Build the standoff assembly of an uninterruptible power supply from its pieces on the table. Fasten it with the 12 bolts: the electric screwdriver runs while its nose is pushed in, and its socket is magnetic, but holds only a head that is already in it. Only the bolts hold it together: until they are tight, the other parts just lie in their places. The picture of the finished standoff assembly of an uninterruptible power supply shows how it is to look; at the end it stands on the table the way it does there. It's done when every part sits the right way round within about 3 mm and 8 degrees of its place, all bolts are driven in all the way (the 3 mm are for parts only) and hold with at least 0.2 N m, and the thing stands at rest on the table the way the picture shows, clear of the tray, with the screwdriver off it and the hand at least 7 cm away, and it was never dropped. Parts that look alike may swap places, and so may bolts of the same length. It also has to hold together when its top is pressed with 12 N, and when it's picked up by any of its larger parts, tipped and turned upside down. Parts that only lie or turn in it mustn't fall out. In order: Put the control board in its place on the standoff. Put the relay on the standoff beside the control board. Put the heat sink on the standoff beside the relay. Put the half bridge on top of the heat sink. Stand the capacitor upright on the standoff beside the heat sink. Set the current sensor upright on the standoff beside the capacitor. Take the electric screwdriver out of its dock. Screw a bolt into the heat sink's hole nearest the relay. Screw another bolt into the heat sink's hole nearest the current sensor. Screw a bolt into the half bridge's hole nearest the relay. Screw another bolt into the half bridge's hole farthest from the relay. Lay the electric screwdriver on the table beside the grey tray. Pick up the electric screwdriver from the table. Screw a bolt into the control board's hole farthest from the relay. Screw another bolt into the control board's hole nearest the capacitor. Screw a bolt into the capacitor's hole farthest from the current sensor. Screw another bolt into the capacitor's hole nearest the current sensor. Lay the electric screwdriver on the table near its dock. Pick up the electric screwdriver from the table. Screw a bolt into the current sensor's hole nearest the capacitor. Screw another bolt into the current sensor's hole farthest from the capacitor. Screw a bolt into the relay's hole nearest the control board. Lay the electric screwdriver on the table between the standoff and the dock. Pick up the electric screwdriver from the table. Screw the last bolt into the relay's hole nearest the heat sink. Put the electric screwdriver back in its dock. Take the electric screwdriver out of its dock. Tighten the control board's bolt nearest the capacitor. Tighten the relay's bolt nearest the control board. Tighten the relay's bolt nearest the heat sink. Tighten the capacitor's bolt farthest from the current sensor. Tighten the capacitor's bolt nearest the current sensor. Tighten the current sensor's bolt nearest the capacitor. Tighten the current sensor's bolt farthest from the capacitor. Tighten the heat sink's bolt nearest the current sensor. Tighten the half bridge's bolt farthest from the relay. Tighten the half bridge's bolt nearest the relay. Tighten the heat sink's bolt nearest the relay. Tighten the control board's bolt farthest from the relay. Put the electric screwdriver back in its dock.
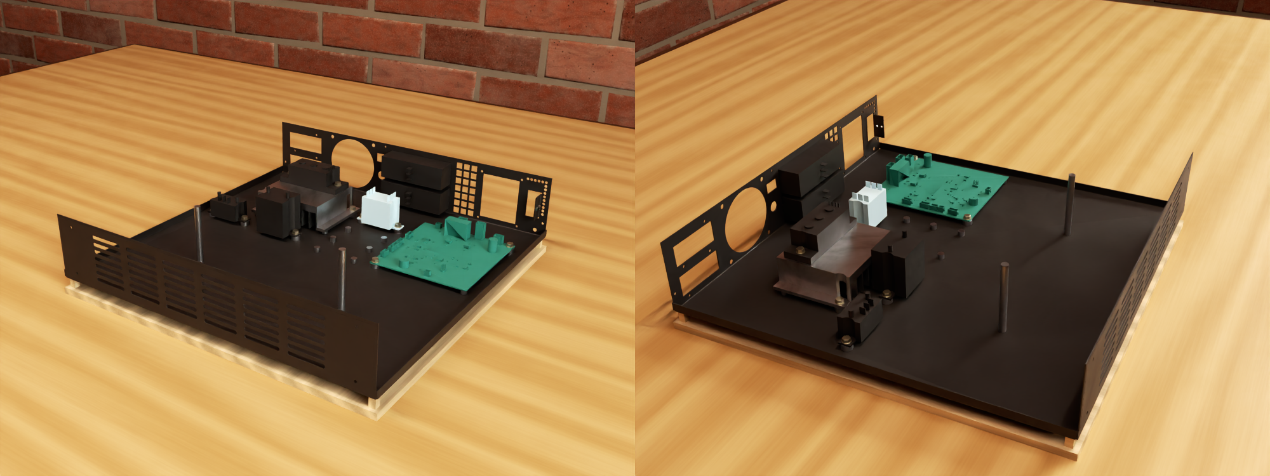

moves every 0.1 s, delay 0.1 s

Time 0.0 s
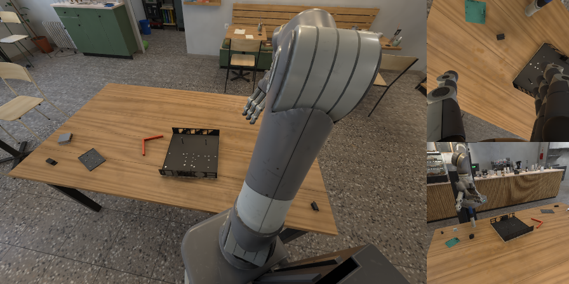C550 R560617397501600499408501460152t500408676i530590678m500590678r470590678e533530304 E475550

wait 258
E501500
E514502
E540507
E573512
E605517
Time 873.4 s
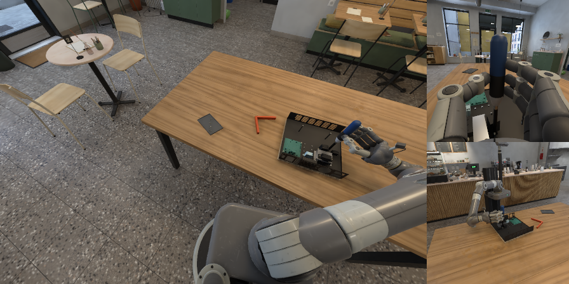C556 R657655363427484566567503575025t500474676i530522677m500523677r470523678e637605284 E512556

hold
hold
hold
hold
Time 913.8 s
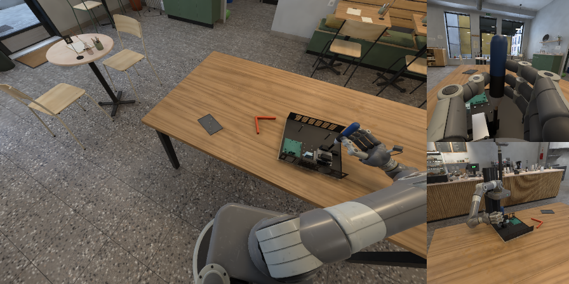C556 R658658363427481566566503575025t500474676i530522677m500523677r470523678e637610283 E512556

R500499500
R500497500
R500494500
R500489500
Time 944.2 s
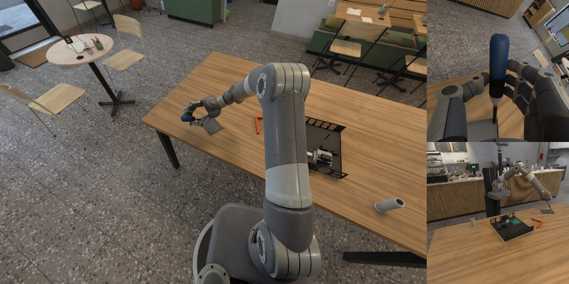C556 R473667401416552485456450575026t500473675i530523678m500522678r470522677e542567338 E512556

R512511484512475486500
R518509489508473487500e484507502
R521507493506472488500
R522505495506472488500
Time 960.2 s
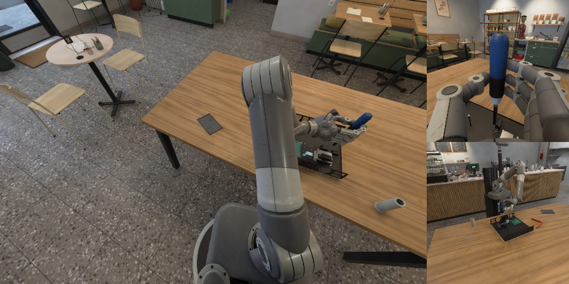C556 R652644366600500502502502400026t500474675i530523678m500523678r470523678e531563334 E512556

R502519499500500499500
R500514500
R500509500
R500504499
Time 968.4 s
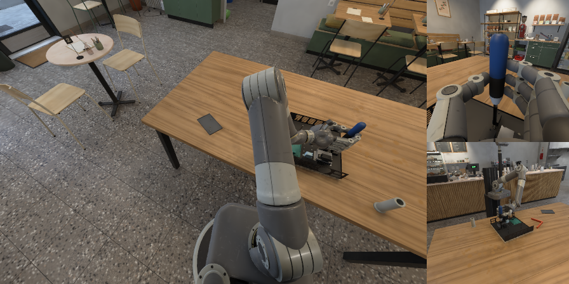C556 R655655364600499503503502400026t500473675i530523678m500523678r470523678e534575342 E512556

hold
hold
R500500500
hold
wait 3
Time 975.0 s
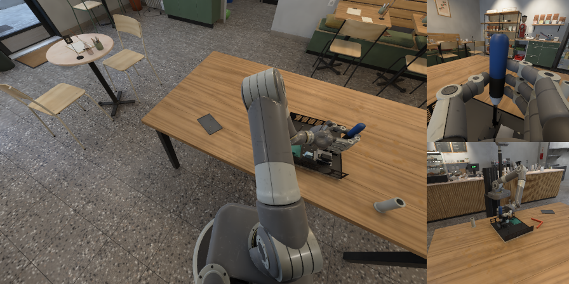C556 R655656364600499503503502400026t500473675i530523678m500523678r470522678e534575342 E512556

R500501500
R500501500
hold
hold
hold
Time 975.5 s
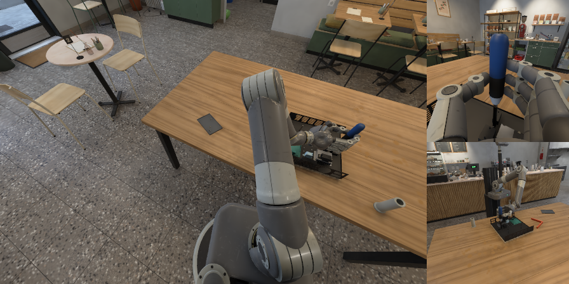C556 R655657364600499503503502400026t500473675i530523678m500523678r470522678e534576342 E512556

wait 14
R499501499
R499503500
hold
R500503500
R500503500
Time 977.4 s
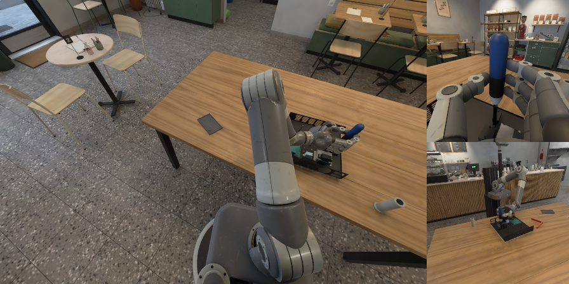C556 R655657364600498503503502400026t500473675i530523678m500523678r470522678e534577343 E512556

hold
hold
R499503500
hold
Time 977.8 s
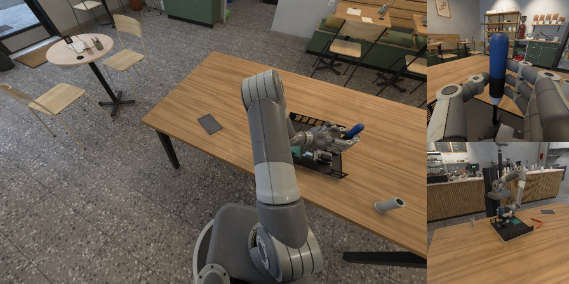C556 R655658364600498503503502400026t500473675i530523678m500523678r470522678e534577343 E512556

R500503500
hold
R500503500
hold
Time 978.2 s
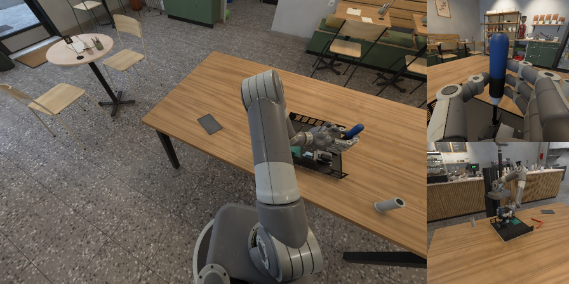C556 R655658364600498503503502400026t500473675i530523678m500523678r470522678e534577343 E512556

hold
hold
hold
hold
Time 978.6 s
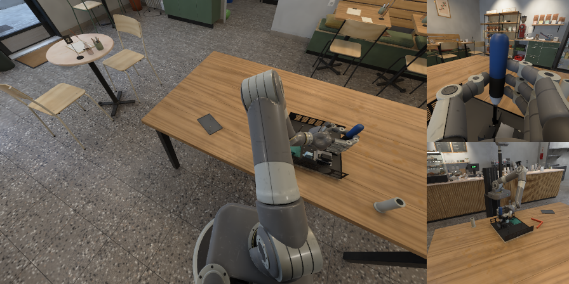C556 R654658364600498503503502400026t500473675i530523678m500523678r470522678e534577343 E512556

hold
R500501500
R500499500
R500499501e503496498
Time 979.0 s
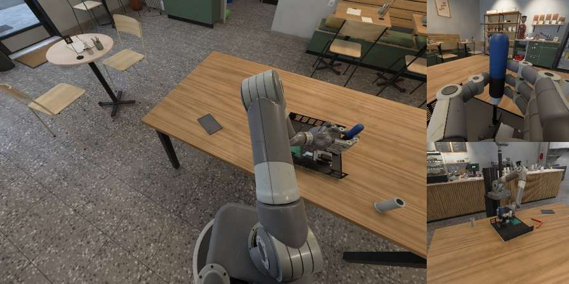C556 R654658364600498503503502400026t500473675i530523678m500523678r470522678e534577343 E512556

hold
R501500500
hold
hold
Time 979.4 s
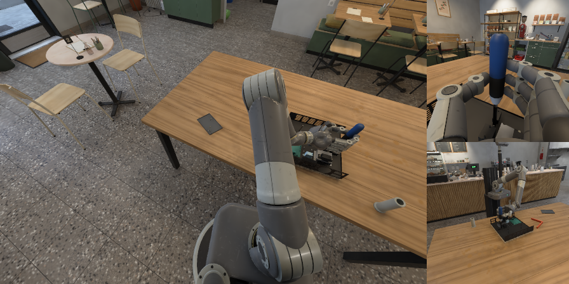C556 R655657364600498503503502400026t500473675i530523678m500523678r470522678e535576342 E512556

hold
hold
hold
hold
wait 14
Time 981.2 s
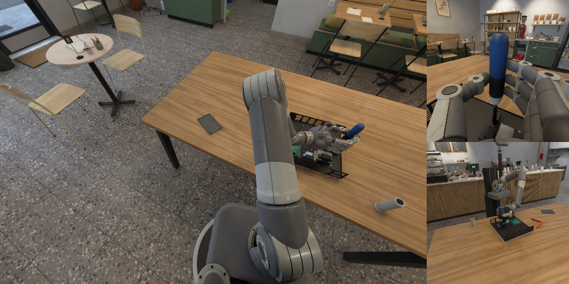C556 R655657364600499503503502400026t500473675i530523678m500523678r470522678e535576342 E512556

hold
hold
hold
hold
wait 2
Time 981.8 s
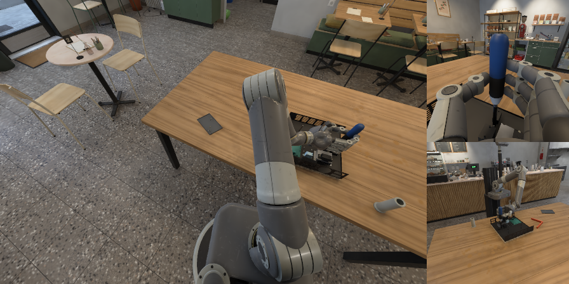C556 R655657364600499503503502400026t500473675i530523678m500523678r470522678e535576342 E512556

hold
hold
hold
hold
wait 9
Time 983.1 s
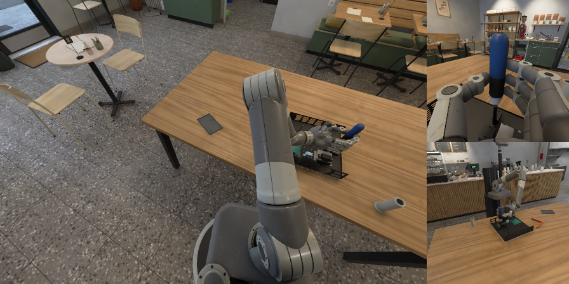C556 R655657364600499503503502400026t500473675i530523678m500523678r470522678e535576342 E512556

hold
hold
hold
hold
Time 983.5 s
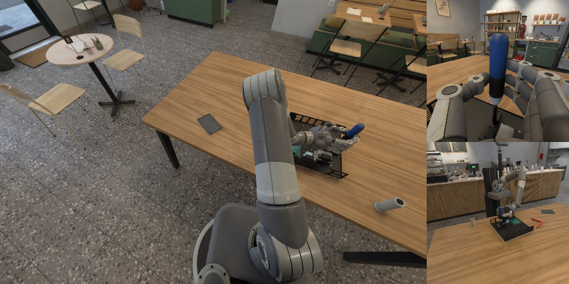C556 R655657364600499503503502400026t500473675i530523678m500523678r470522678e535576342 E512556

hold
hold
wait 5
R500499500
R500497500
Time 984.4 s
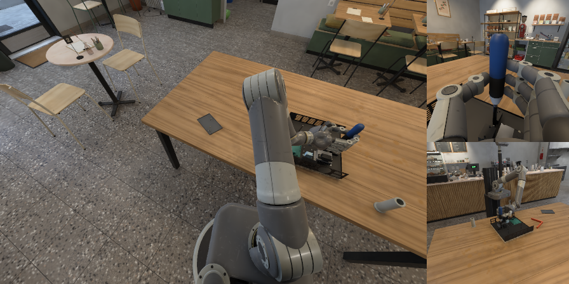C556 R655657364600499503503502400026t500473675i530523678m500523678r470522678e535576342 E512556

R500494500
R500489500
R499484500
R499480500
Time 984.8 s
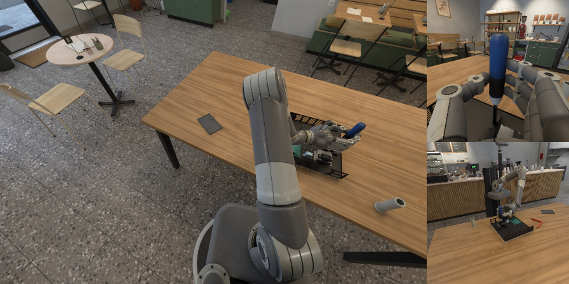C556 R655655364600499503503502400026t500473675i530523678m500523678r470522678e534574341 E512556

R499474501
R499469500
R499465500
R499464500
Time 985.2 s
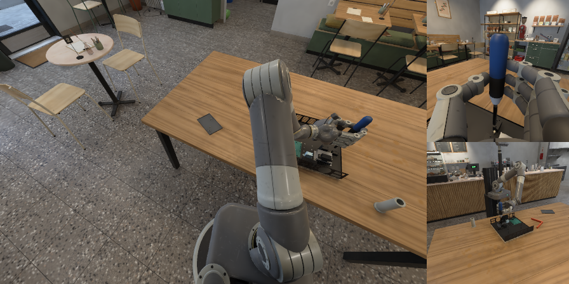C556 R654644364600499503503502400026t500473675i530523678m500523678r470522678e533566336 E512556

R496467501500499500500e499473478
R490471504500498501500
R481480507499497502500
R472490510499496503500
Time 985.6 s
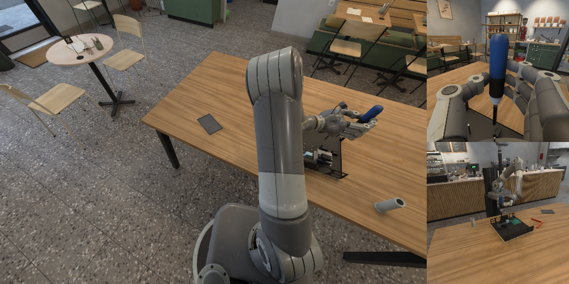C556 R652630365600500504504502400026t500473675i530523678m500523678r470522678e531554326 E512556

R464499515499494504500
R458505517499493505500
R455507518499492504500
R455507518499492504500
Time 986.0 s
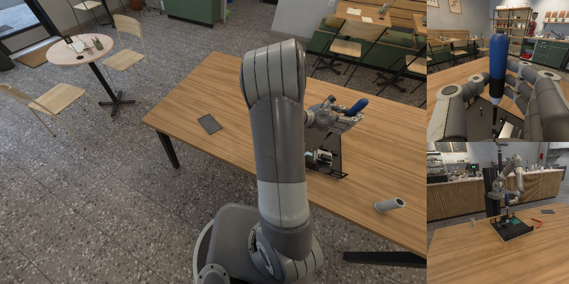C556 R636629372599507513513500401026t500473675i530523678m500523678r470522678e526547317 E512556

R454508518499492504500
R454508518499492504500
R453509517499491504500
R453509516499491503500
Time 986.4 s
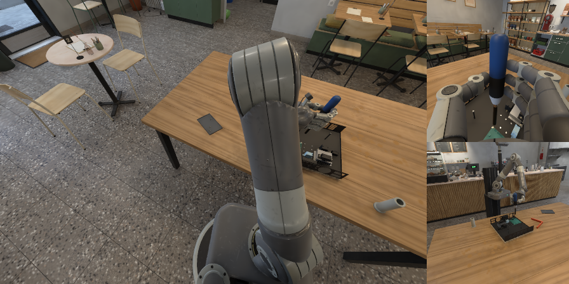C556 R614633381595514527527500404026t500473675i530523678m500523678r470522678e519544310 E512556

R453509515499490502500
R452508515500490502500e492498491
R452509514500490502500
R454509512500491502500
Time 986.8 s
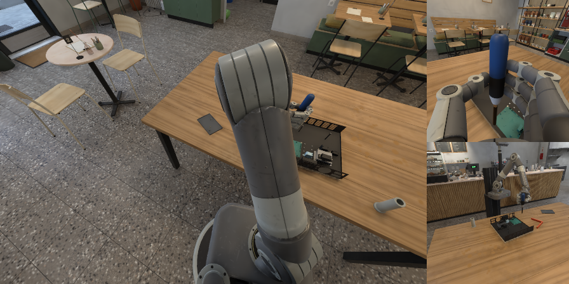C556 R595637387590517539540500408026t500473675i530523678m500523678r470522678e515543307 E512556

R453510512501490501500
R453510511501490501500
R452510511501490501500
R452509512501490500500
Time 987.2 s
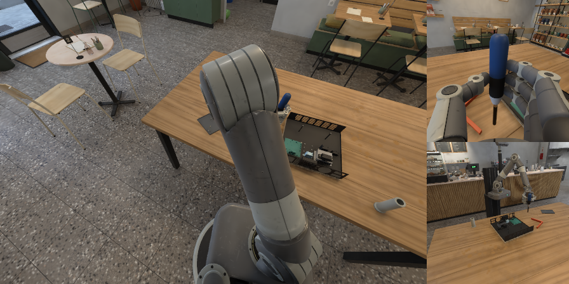C556 R571642393582519554554502416026t500473675i530523678m500523678r470522678e507545305 E512556

R452510511501490499500
R453510510502490499500
R453509508502491499500
R452508506502491498500
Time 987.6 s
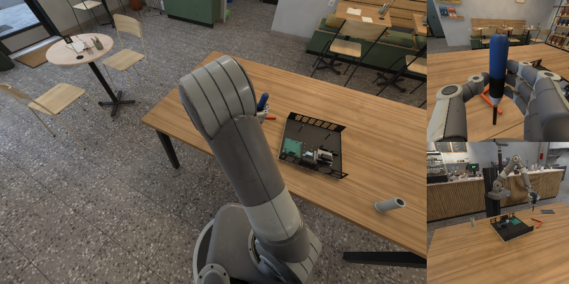C556 R550646398574516566566503425026t500473675i530523678m500523678r470522678e499550304 E512556

R451509505503490498500
R451508504503491498500
R451508505503491497500
R450508505503491497500
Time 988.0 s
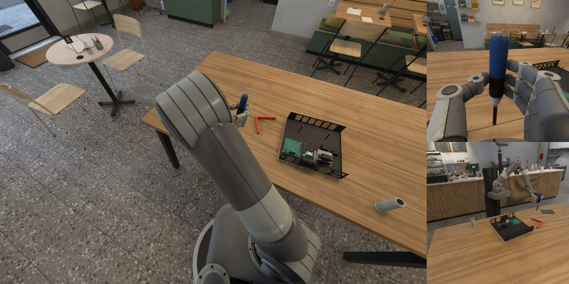C556 R531650400566512574575504434026t500473675i530523678m500523678r470522678e491554303 E512556

R450509505504492497500e477520498
R452510505504492496500
R459509504504493496500
R465507503503494497500
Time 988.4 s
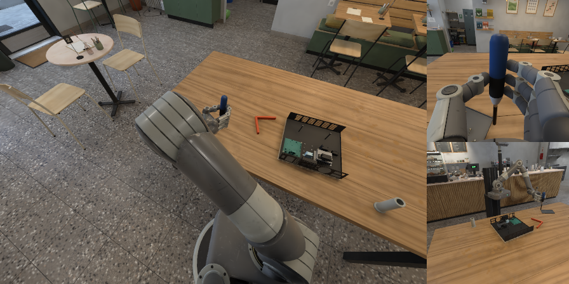C556 R507655403555504583583502445026t500473675i530523678m500523678r470522678e478565301 E512556

R475504502502495498500
R484502500502497499500
R493501500
R498500500500499500500
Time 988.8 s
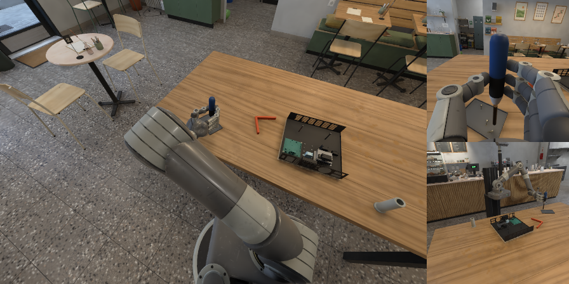C556 R497657404551500586586502449026t500473675i530523678m500523678r470522677e474570300 E512556

hold
hold
hold
hold
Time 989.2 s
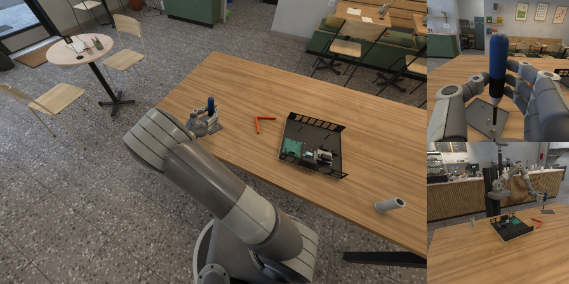C556 R496657404550500586586502450026t500473675i530523678m500523678r470522677e474569299 E512556

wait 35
Ri500488496
hold
hold
hold
hold
hold
hold
R500500499
R499502498
R498505496
R497507496
R498508497
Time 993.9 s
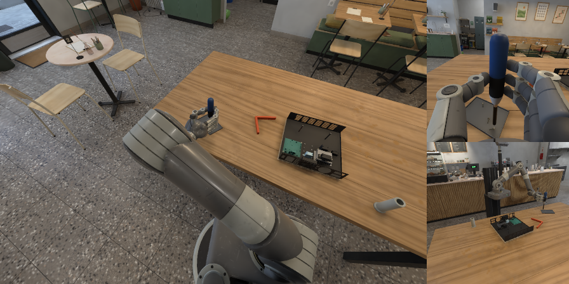C556 R496658403550500586586502450026t500473675i530523678m500523678r470522678e474570299 E512556

R499506499
R500503500
R500502500
hold
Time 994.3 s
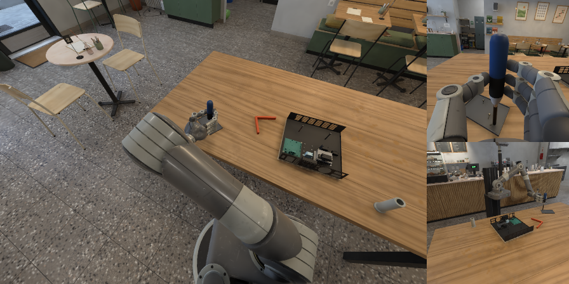C556 R495661403550500586586502450026t500473675i530523678m500523678r470522677e472573300 E512556

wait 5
R501500500
hold
R500500500r500487496
hold
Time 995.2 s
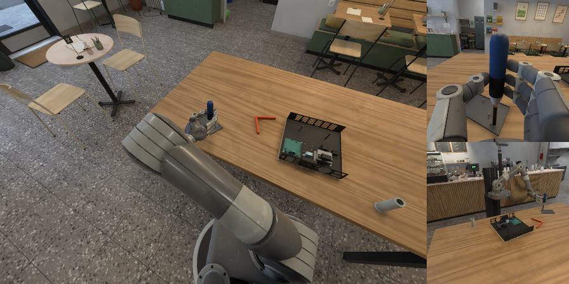C556 R495661403550500586586502450026t500473675i530523678m500523678r470522677e472573300 E512556

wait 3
R500500501
R498501502
R496501505500501500500
R493501508
R491501510500501500500
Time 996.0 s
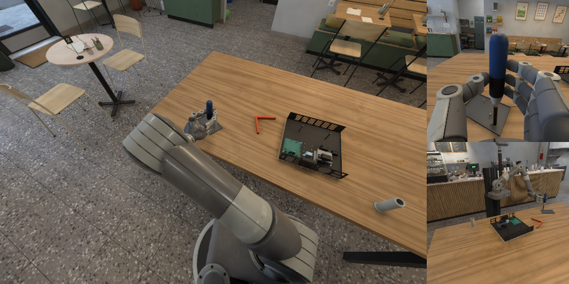C556 R494662404551500586586501449026t500473675i530523678m500523678r470523678e472574301 E512556

R490501511500501500500e500507507
R489501512500501500500
R490500512
R490500511501501501500
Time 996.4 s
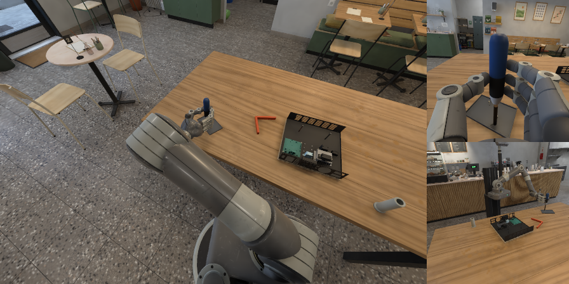C556 R490662409552500585585501448026t500473675i530523678m500523678r470523678e472576303 E512556

R490500511501502501500
R490501512
R490501512500501500500
R491500511
